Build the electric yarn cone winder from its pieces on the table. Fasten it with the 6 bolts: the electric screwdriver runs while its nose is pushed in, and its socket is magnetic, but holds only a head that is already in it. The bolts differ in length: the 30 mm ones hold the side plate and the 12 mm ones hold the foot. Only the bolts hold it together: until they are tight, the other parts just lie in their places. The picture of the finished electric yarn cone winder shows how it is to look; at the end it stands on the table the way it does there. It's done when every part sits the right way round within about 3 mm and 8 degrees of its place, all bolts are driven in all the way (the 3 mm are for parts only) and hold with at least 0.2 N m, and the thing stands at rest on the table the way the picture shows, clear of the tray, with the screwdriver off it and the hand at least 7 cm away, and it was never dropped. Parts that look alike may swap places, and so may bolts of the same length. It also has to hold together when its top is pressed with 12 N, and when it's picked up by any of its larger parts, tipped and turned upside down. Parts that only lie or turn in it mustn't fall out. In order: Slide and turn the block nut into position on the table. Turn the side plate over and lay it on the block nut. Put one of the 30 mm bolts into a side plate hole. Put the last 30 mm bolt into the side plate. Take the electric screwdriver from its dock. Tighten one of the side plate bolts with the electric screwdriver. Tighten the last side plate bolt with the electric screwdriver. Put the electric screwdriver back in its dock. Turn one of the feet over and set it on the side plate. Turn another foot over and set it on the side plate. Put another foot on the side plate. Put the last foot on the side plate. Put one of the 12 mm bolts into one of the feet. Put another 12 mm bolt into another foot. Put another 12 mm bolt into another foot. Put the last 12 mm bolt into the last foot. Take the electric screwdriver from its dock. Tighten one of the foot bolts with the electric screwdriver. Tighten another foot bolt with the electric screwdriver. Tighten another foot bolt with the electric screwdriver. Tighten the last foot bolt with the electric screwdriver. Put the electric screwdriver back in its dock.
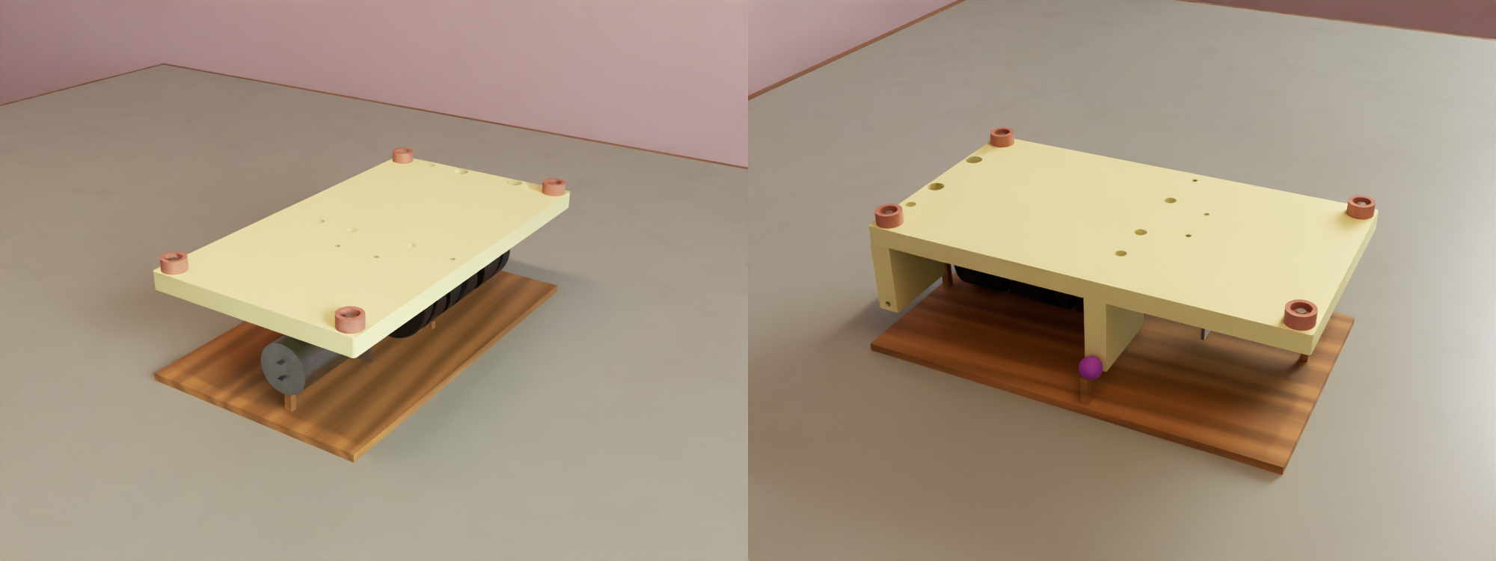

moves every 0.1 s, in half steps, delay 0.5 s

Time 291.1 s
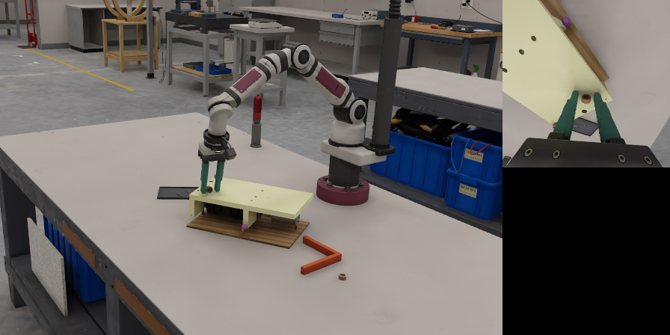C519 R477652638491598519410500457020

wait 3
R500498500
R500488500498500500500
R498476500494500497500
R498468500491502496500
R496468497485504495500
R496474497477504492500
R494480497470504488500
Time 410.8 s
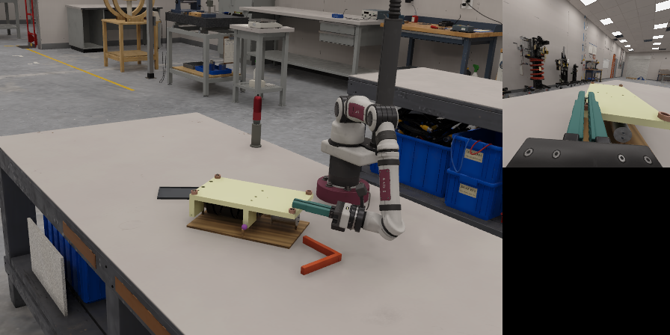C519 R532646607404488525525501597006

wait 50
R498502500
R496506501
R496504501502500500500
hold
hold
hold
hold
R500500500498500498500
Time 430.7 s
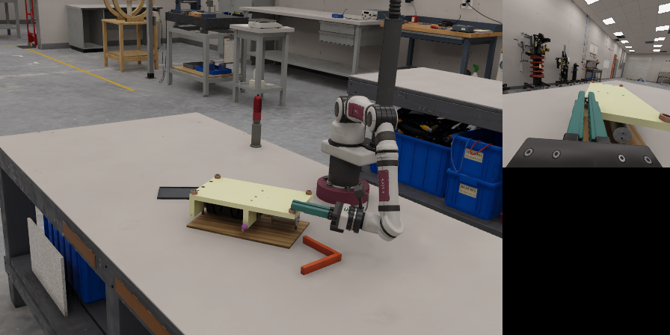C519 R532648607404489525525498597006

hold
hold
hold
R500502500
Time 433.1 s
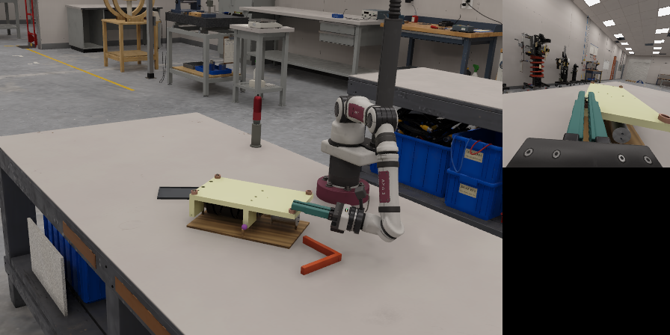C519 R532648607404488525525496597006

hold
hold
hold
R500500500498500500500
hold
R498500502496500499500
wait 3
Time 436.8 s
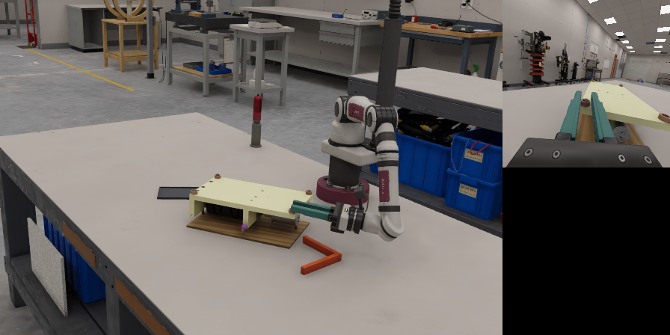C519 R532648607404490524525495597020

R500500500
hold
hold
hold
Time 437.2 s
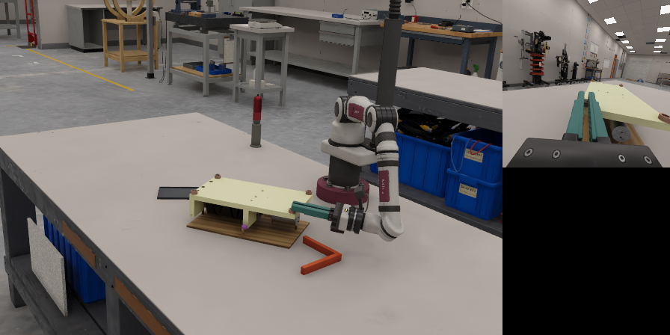C519 R532648607404490524525495597008

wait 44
R500498500
R498484502498500500500
R495468507496504499500
R489456518492508499500
R483450527486514499500
R475450538480520498500
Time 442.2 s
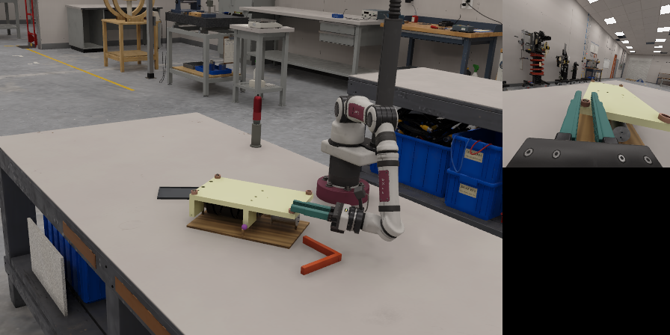C519 R532648607404490524525495597018

R468452545476526498493
R465454551474528495500
R464458552472528497500
R462462552472530497500
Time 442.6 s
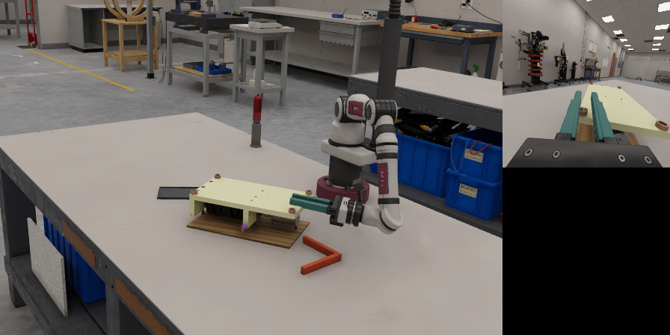C519 R530641610404492528528499596018

R463468550472530497500
R463474550472530497500
R463480550474528497500
R465484549474528495500
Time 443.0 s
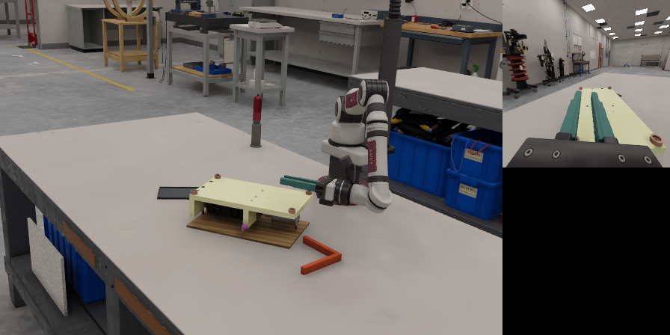C519 R524632619411501545544514589012

R467486547472528495500
R467488547472528497500
R465490549472528497500
R463494546472528497500
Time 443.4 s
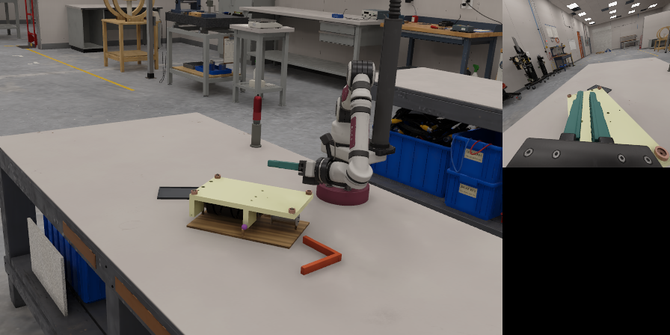C519 R516625630422514561562529573011

R464498544472528497500
R466502543472528495500
R466506543472526495500
R466510543474526497500
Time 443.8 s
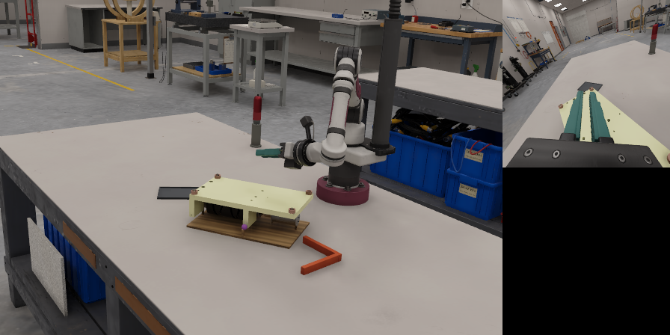C519 R509623640436529571575540552011

R466514543474528497500
R468518543472528497500
R468520543472526497500
R468524543472526497500
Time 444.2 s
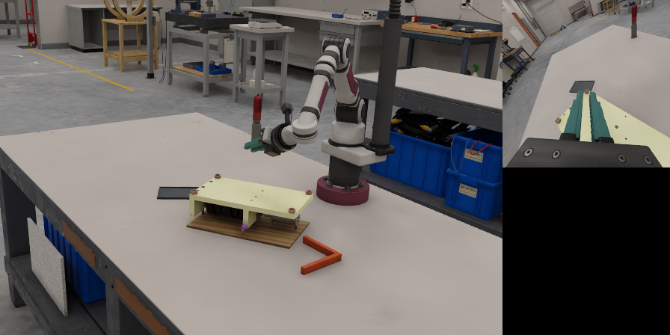C519 R501623649452546575585545527011

R464528542472526495500
R464530542472528495500
R464532542472528497500
R464538540472526497500
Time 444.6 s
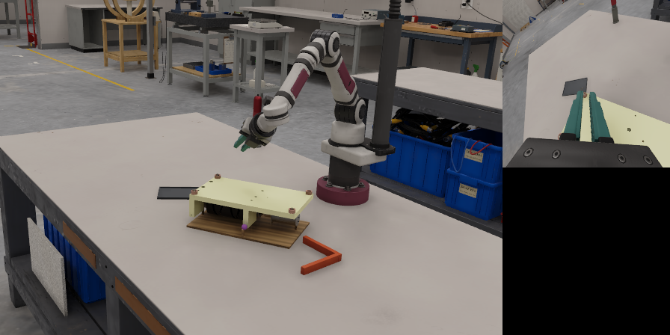C519 R494626659468561572589546500011

R465544538472526497500
R463546538472526497500
R463548538472526497500
R461552538472526497500
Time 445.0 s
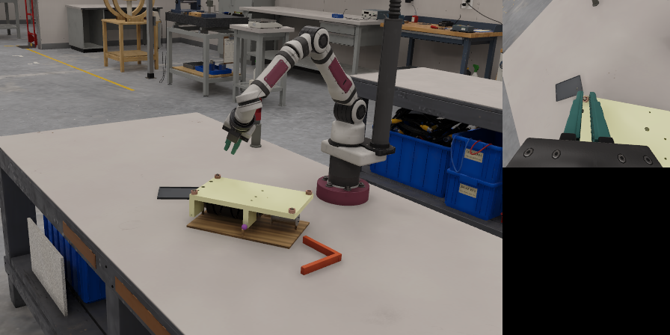C519 R487632668484575564588540474011

R463554538472528497500
R463560538472528497500
R463564536472526499500
R463570536474524499500
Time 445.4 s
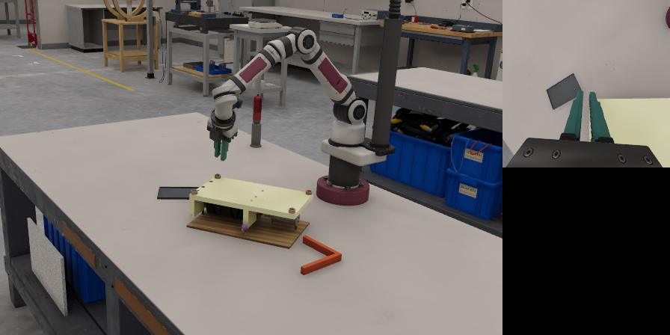C519 R480641676498587549581530450011

R465572534476524498500
R471570527480520498500
R478562518484514499500
R490550510490508500500
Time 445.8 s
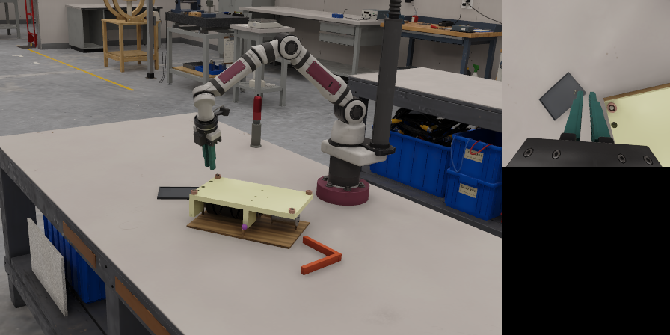C519 R472653684508595530569516430011

R497536504
R500520502
hold
hold
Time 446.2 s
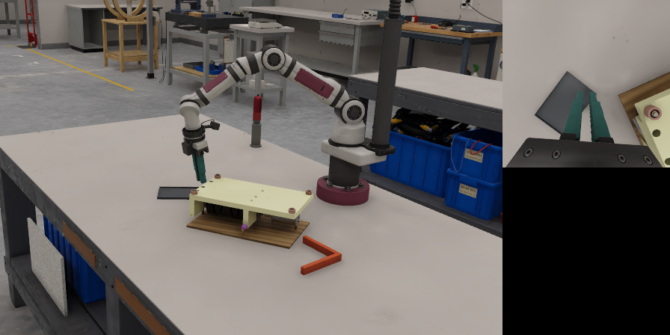C519 R466667690514598513557503418011

hold
hold
hold
hold
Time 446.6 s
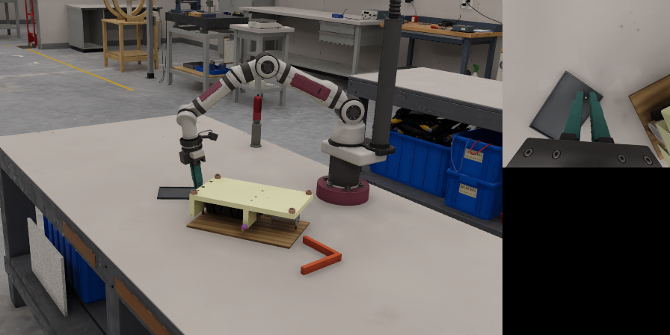C519 R465674691514599509555500417011

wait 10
R500502500
R500506500500498500500
R500508498500496500500
R500510498500496500500
R500508500500496500500
hold
hold
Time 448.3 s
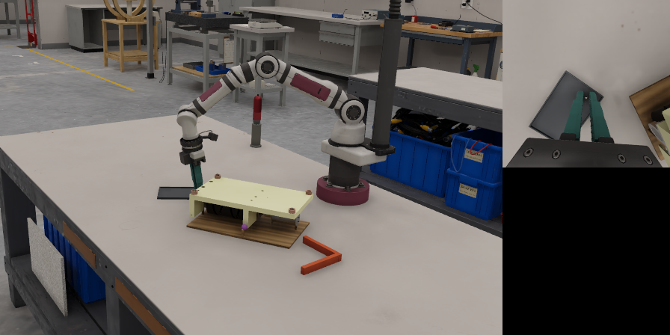C519 R465674691514599509555500417011

hold
hold
R500500500500500500489
hold
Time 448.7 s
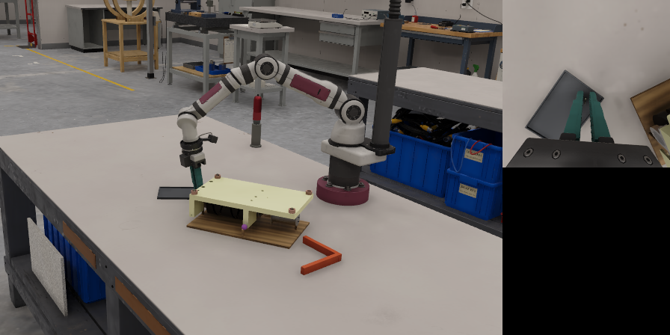C519 R465676691514599510558500418012

hold
hold
hold
hold
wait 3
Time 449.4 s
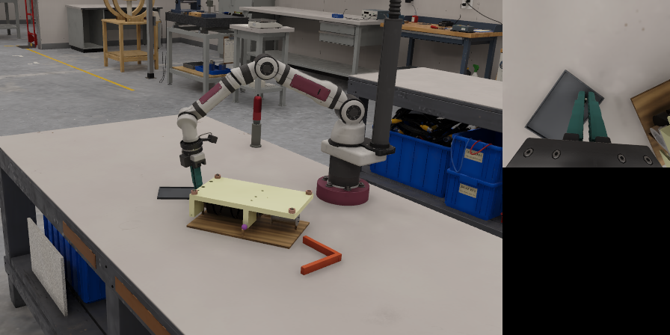C519 R465676691514599510558500418006

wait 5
R500494498
R503478496
R507460495504496501500
R518446493510492500500
R530438489515486497500
R542436481521480496500
R551436477527476497500
R556440473529476495500
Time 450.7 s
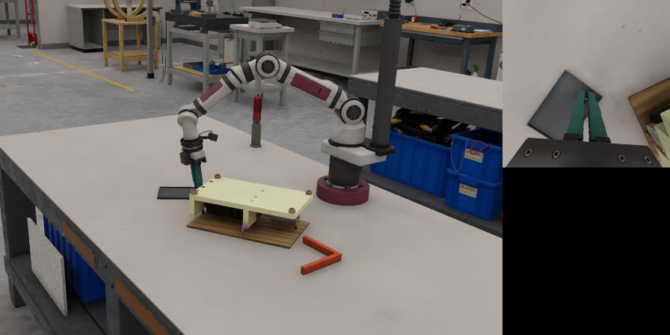C519 R465671690513599511559501419006

R558444474529474495500
R558446474529474495500
R557450476531474495500
R555456475531474495500
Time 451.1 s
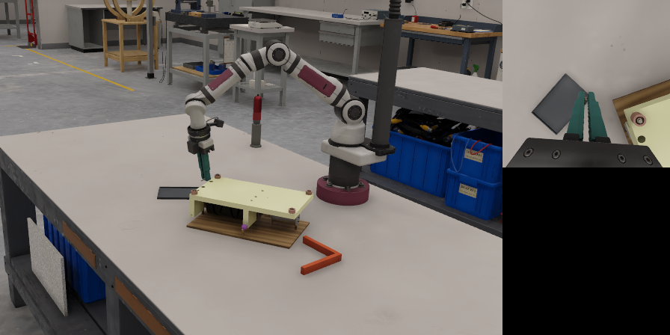C519 R473658687511596526569512428006

R554460473531474495500
R552462471529474495500
R554466471529474495500
R554472469531474495500
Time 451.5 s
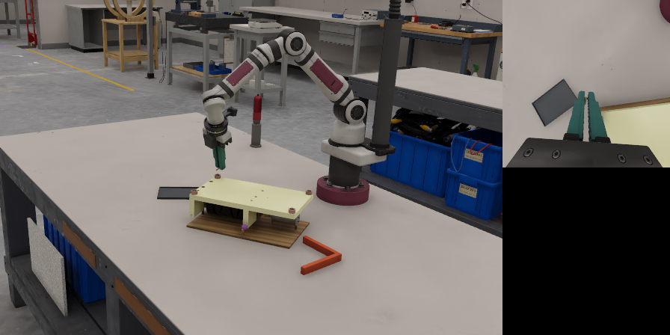C519 R485647682506588547581523446006

R555476467531474495500
R554480469531474495500
R554482471529474495500
R552486469529474495500
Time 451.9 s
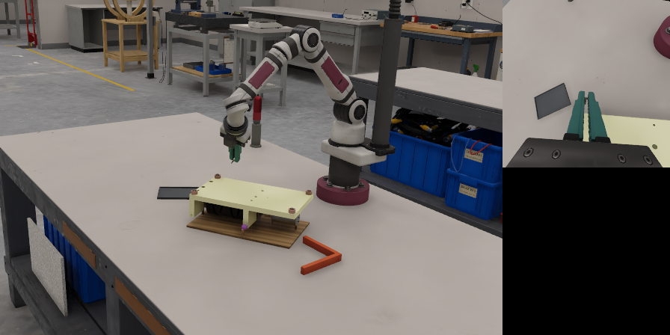C519 R495639676497576564590531468006

R555490467529474495500
R554492469531474497500
R554496469531474497500
R553500467529476497500
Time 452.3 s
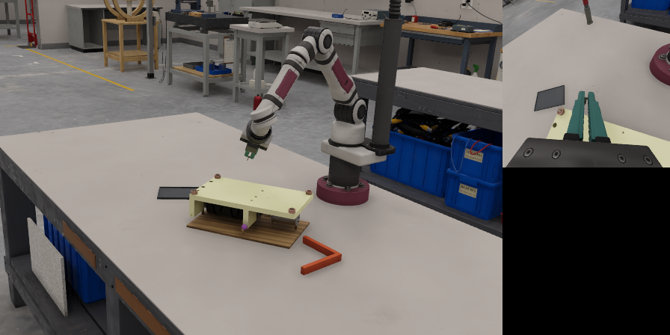C519 R506634669484561578594533493006

R553504465529476495500
R553506465529474495500
R553510465529474497500
R553516465529474497500
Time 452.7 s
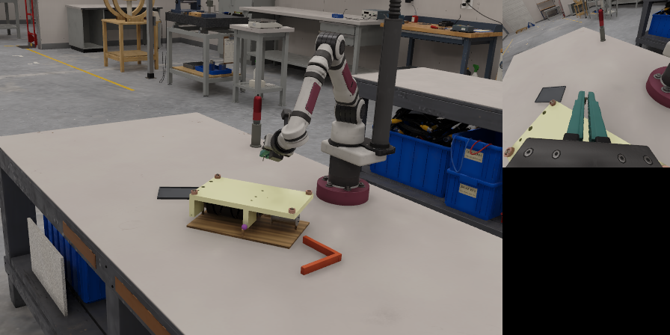C519 R519632662467542585593529521006

R553522463529474497500
R553526463529474497500
R551530462529474497500
R549532464527476497500
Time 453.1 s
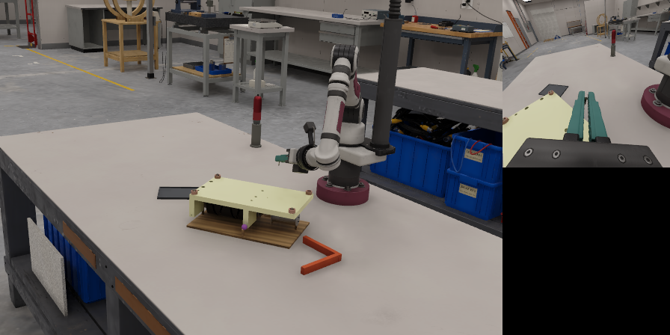C519 R528633655454527585589522541006

R542534469523478496500
R533534475519484497500
R521530483513488498500
R512522492506494499500
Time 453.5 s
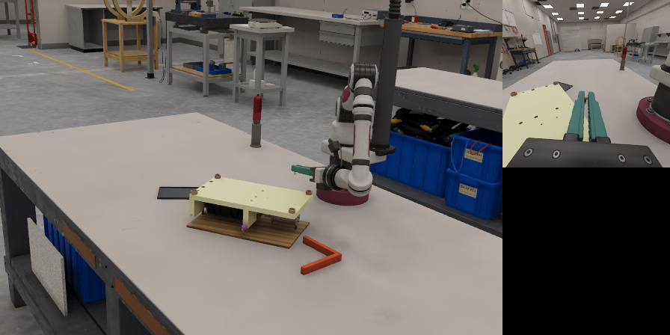C519 R539638648439511578579510560006

R504514499
hold
R500502500
hold
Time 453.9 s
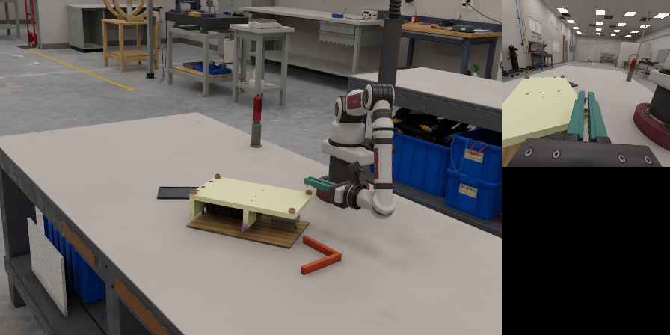C519 R546645642430501571571499570006

hold
hold
hold
hold
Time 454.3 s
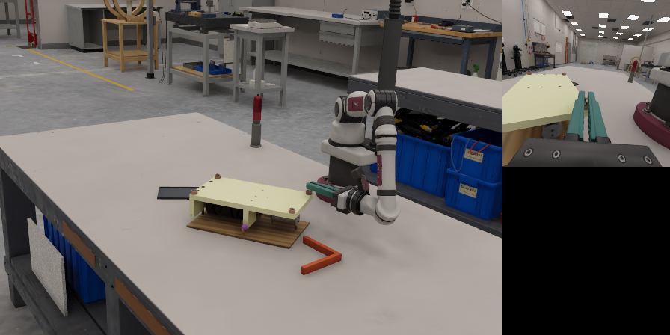C519 R546647642429501571571499571006

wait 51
R500502500
R500502500499500504500
R500502502499500506500
R500502502
hold
hold
hold
hold
hold
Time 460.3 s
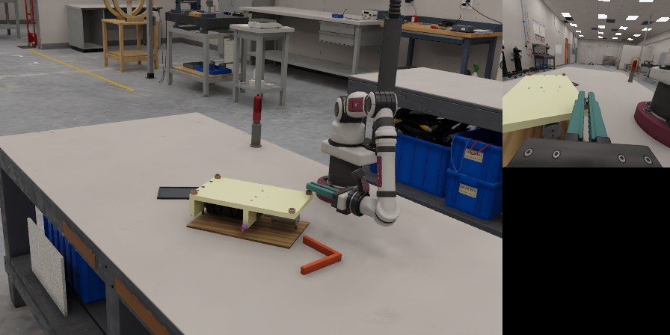C519 R546647642429499571571501571006

R500502500
hold
R500502500
R500502500
R500504500
hold
R500504500
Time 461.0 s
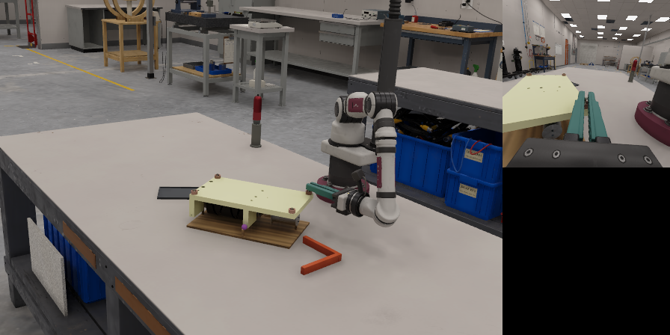C519 R546647642429499571571501571006

hold
hold
R500502500
hold
hold
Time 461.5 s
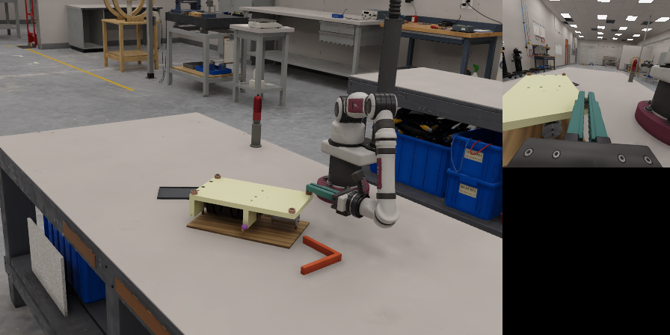C519 R546648642429499571571501571006

hold
hold
hold
hold
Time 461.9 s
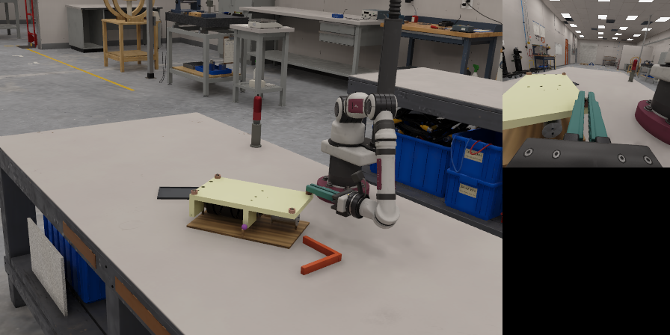C519 R546649642429499571571501571006

hold
R500502500
hold
R500502500
R500502500
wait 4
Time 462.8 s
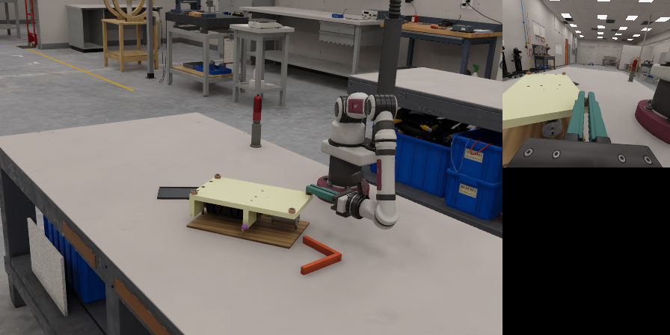C519 R546649642429499571571501571006

hold
hold
R500498502498500498500
R500496502497500495500
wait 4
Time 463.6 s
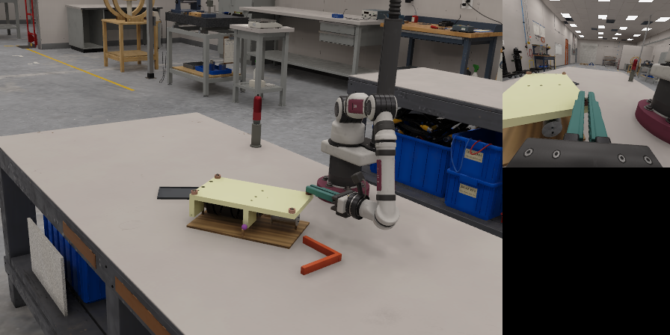C519 R546649642429499571571501571006

hold
hold
R500502500
hold
R500502500
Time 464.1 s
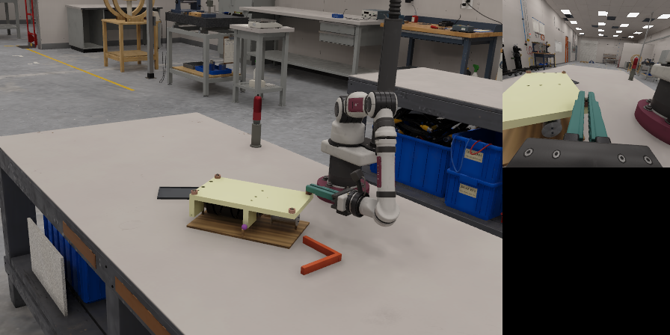C519 R546649643429502571571500571006

R500502500
hold
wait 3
R500500500500500500514
hold
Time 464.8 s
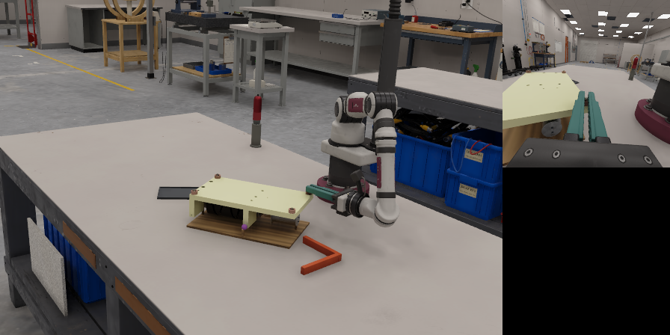C519 R546649643429502571571500571006

hold
R500500500500500500491
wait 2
R500500500500500500508
hold
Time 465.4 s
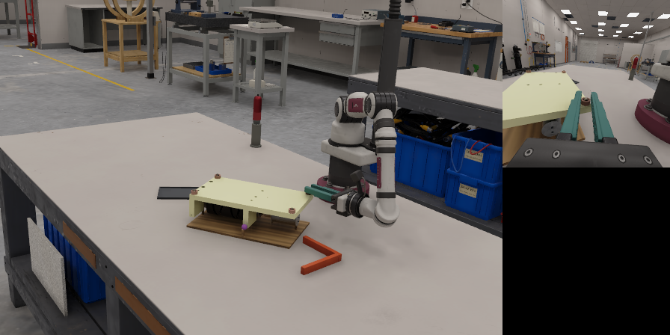C519 R546649643429502571571500571020

hold
hold
hold
hold
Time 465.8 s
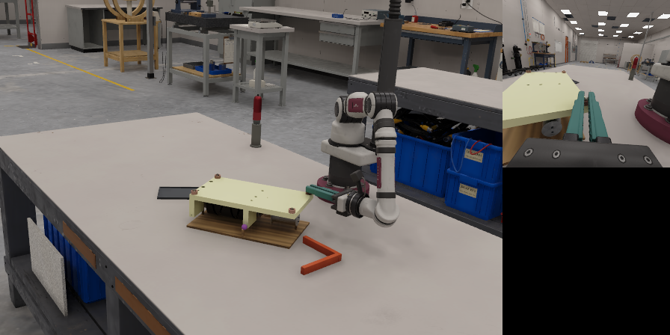C519 R546649643429502571571500571010

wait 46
R499492504
R499480508498502500536
R498474520494508499500
R498472534490516498500
R497476552486522499500
